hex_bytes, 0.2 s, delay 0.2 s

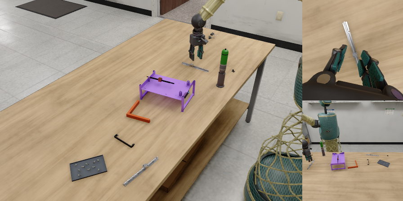R 261 862 1588, 0 100 1, -95 0 -32, 43. Base. Camera 946, -2 61 79, 100 3 0

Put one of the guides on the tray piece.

85A7E482A8017FE5B89D6800800800
